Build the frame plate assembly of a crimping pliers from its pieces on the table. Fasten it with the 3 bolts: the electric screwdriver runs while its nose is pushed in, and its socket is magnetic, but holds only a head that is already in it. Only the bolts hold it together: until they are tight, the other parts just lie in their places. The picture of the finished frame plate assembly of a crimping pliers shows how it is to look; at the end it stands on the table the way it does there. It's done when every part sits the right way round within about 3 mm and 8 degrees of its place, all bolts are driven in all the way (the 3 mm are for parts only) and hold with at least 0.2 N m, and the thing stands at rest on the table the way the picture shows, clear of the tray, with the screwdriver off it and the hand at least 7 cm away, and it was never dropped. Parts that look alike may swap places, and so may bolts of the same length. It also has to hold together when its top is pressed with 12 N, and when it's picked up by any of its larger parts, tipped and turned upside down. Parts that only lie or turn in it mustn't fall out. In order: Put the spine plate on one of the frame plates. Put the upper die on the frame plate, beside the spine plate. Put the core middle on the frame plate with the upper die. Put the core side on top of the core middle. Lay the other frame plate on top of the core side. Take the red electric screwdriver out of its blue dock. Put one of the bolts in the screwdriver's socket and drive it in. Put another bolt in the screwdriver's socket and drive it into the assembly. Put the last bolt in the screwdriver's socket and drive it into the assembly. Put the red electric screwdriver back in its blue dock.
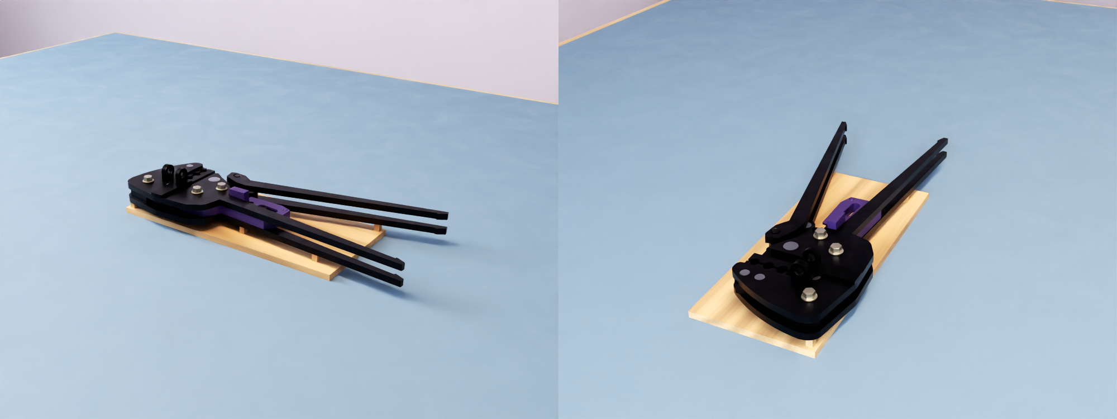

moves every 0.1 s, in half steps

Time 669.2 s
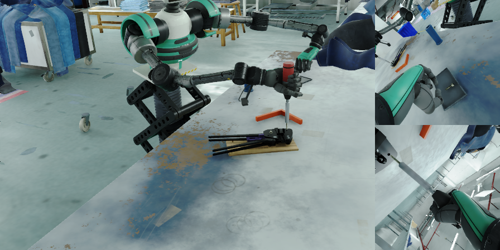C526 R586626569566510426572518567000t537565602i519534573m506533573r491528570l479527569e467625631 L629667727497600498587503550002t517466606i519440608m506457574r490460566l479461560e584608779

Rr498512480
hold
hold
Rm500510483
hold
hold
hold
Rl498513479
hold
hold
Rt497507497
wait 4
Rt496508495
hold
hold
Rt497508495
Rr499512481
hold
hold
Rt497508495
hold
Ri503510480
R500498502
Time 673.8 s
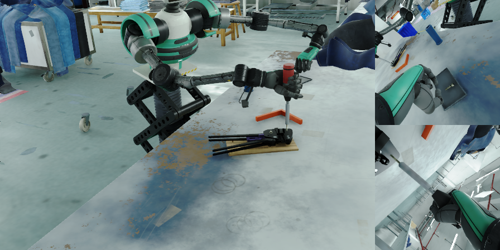C526 R586627569567509426571518567000t537565602i520534573m505532573r491528570l479527569e467625632 L629667727497600498587503550002t517466606i519440608m506457574r490460566l479461560e584608779

hold
R496498502
R496496500
R496498498
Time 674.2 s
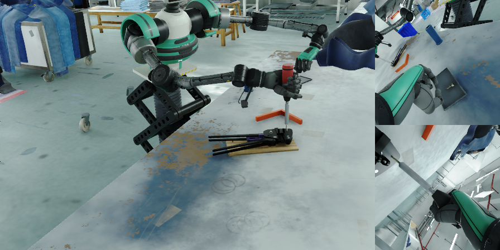C526 R585627569567509426572518567000t537565602i520534573m505532573r491528570l479527569e466626632 L629667727497600498587503550002t517466606i519440608m506457574r490460566l479461560e584608779

R498498496
hold
R500496498
R502498500
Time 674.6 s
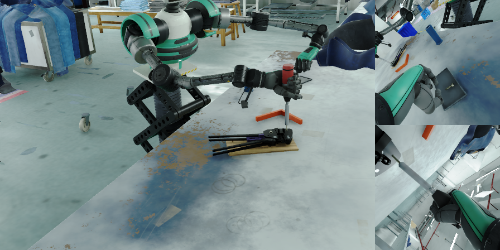C526 R585627568567509426572518567000t537565602i520534573m505532573r491528570l479527569e467626632 L629667727497600498587503550002t517466606i519440608m506457574r490460566l479461560e584608779

R502498504
R500498504
Rt497507496
hold
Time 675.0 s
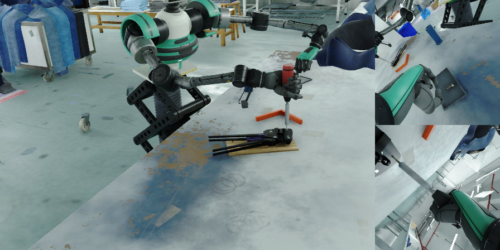C526 R586627569567509426572518567000t537565602i520534573m505532573r491528570l479527569e467626632 L629667727497600498587503550002t517466606i519440608m506457574r490460566l479461560e584608779

Ri502511480
Re514514516
hold
hold
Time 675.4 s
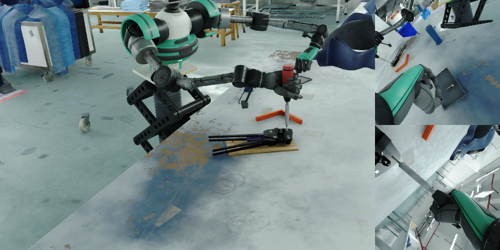C526 R586628569567509427571518568000t537565602i519534573m505532573r491528570l479527569e468628634 L629667727497600499587503550002t517466606i519440608m506457574r490460566l479461560e584608779

hold
R498502500
R498506500500502502500r498512480
R500508502l498513479
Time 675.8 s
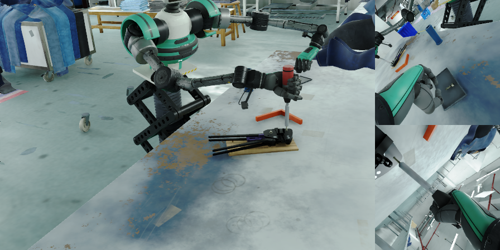C526 R586629568566509426572519567000t537565602i519534573m505532573r491528570l479527569e468628634 L629667727497600498587503550002t517466606i519440608m506457574r490460566l479461560e584608779

R502506502
R502506502
R500506502
R498506502502500500500
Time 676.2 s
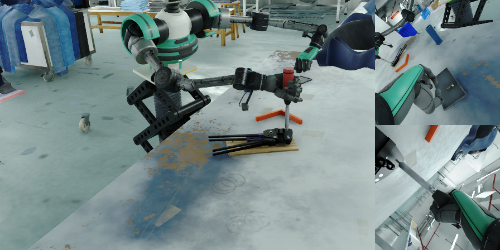C526 R586631569566509426572519567000t537565602i519534573m505532573r491528570l479527569e469629635 L629667727497600498587503550002t517466606i519440608m506457574r490460566l479461560e584608779

R498506500
hold
hold
Rm500510483
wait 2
R500498502
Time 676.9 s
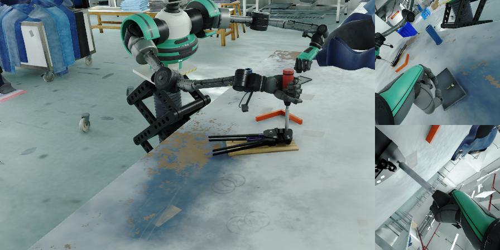C526 R586632569566510426572518567000t537565602i519534573m506533573r491528570l479527569e469629635 L629667727497600498587503550002t517466606i519440608m506457574r490460566l479461560e584608779

R500504502
R500508502r499512480
R500510500
R500512500
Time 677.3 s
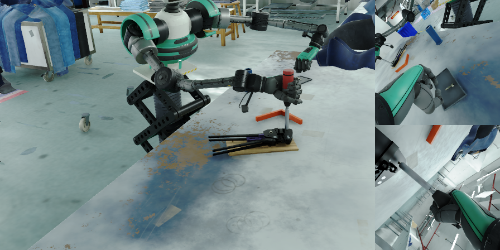C526 R586632569566510426572518567000t537565602i519534573m506532573r491528570l479527569e469629635 L629667727497600498587503550002t517466606i519440608m506457574r490460566l479461560e584608779

hold
R500510500t496507495
hold
R500510502
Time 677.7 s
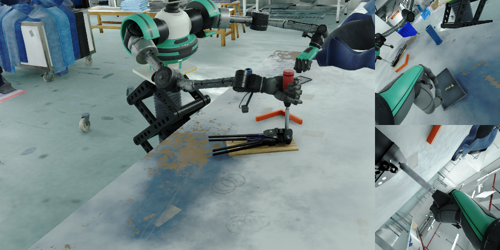C526 R586633569566510426572518567000t536566601i519534573m506533573r491528570l479527569e469629635 L629667727497600498587503550002t517466606i519440608m506457574r490460566l479461560e584608779

Rt497507496
R500512502
hold
hold
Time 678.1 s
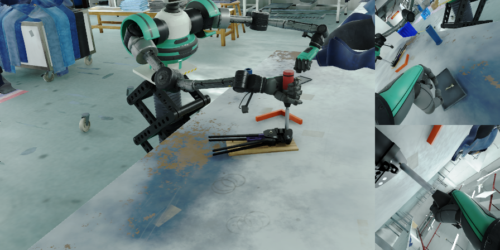C526 R586633569566510426572519567000t536565601i519534573m505533573r491528570l479527569e469629635 L629667727497600498587503550002t517466606i519440608m506457574r490460566l479461560e584608779

hold
Rt497507497
R500510502l499514479
R500512502
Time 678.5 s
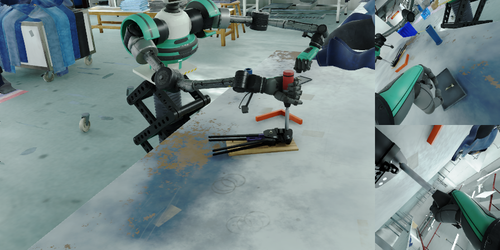C526 R586633569566510426572519567000t537565603i519534573m505533573r491528570l479527569e469629635 L629667727497600498587503550002t517466606i519440608m506457574r490460566l479461560e584608779

hold
hold
hold
Rt497507495
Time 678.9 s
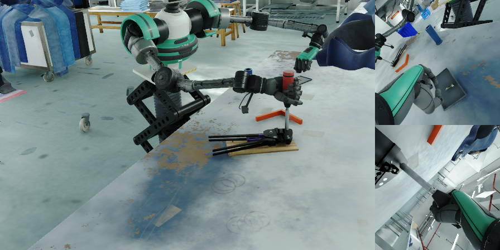C526 R586633569566510426572519567000t537565603i519534573m505533573r491528570l479527569e469629635 L629667727497600498587503550002t517466606i519440608m506457574r490460566l479461560e584608779

R500512502l498513479
Rt497508495
hold
hold
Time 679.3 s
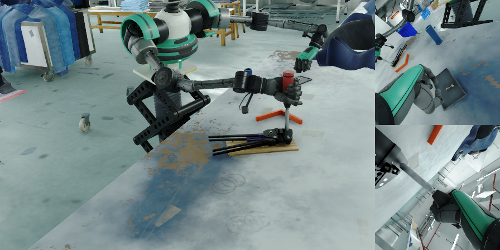C526 R586634569566510426572518567000t537565602i519534573m505532573r491528570l479527569e469630635 L629667727497600498587503550002t517466606i519440608m506457574r490460566l479461560e584608779

Rm500510482
R500512502
Ri502510479
hold
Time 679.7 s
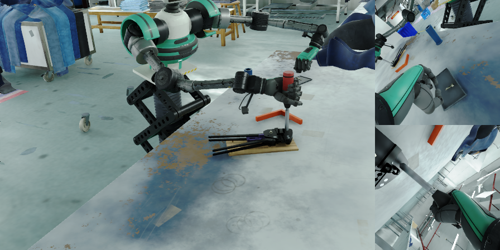C526 R586634569566510426572518567000t537565602i519534573m505532573r491528570l479527569e469630635 L629667727497600498587503550002t517466606i519440608m506457574r490460566l479461560e584608779

hold
hold
R500512502t497508495
hold
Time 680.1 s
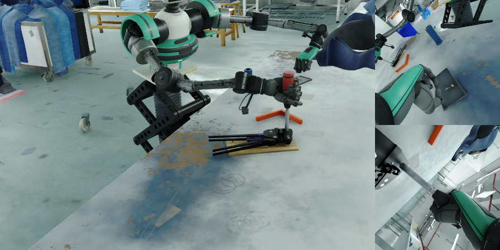C526 R586634569566510426572518567000t537565602i519534573m505532573r491528570l479527569e469630635 L629667727497600498587503550002t517466606i519440608m506457574r490460566l479461560e584608779

hold
hold
hold
R500512500
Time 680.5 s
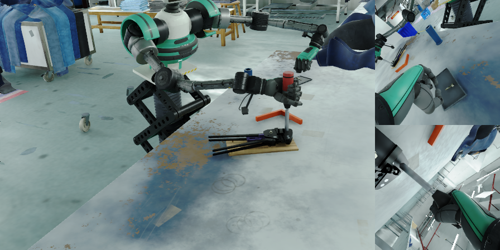C526 R586634569567510426572518567000t537565602i519534573m505532573r491528570l479527569e469630635 L629667727497600498587503550002t517466606i519440608m506457574r490460566l479461560e584608779

hold
hold
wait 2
Re514518522
R500506502
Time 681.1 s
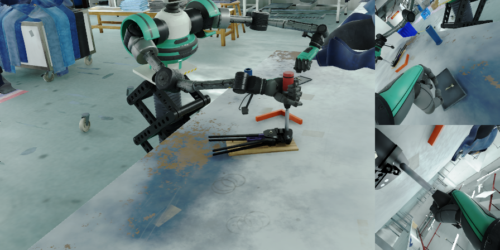C526 R586634569567510426572518567000t537565602i519534573m505532573r491528570l479527569e470631637 L629667727497600498587503550002t517466606i519440608m506457574r490460566l479461560e584608779

R500492502e498500500
R500472502t497508494
R500452500
R498434500
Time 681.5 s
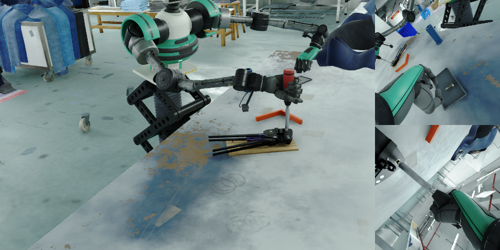C526 R586630568566510426572518567000t537566601i519534573m506532573r491528570l479527569e470630636 L629667727497600499587503550002t517466606i519440608m506457574r490460566l479461560e584608779

R498442502i503510479
R498458502
Rt497507496
R498492500
